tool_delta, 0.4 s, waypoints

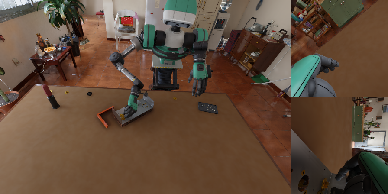R -85 686 564, -65 71 -29, 38 -3 -93, 6, tips 15 32 124, 16 62 125, 7 44 73, -10 40 66, -21 39 60. L 295 449 591, 0 100 0, -1 0 100, 96, tips 15 12 123, 21 -106 124, 4 -106 125, -13 -107 122, -28 -104 102. Base. Camera 1515, 5 68 74, 100 -7 0

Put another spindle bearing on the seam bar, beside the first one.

R497500497502500498516t500489500i498511500m500500500r500500500l500500500 L500500500
